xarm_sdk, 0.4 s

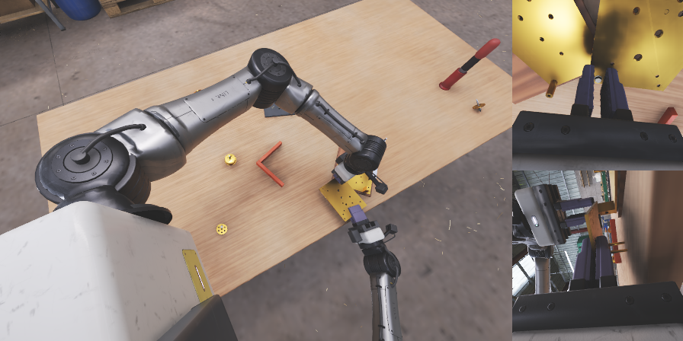R 533 12 39, 18 98 1, 0 1 -100, 3. L 558 126 57, 0 0 -100, -100 -8 0, 12. Base. Head 62 68. Camera 186 50 703, 17 33 -93, 88 -47 0
right.set_servo_cartesian([532.8, 11.5, 39.4, -89.6, 0.0, -10.1])
right.set_gripper_position(25)
left.set_servo_cartesian([557.8, 125.6, 56.6, 179.8, 0.0, -85.3])
left.set_gripper_position(110)
base.move(0.0, 0.0, 0.0)
head.move(62.2, 68.0)

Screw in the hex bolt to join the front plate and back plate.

right.set_servo_cartesian([533.3, 11.9, 39.4, -89.7, 0.1, -10.1])
right.set_gripper_position(3)
left.set_servo_cartesian([557.9, 125.5, 55.9, 179.7, 0.0, -84.6])
left.set_gripper_position(49)
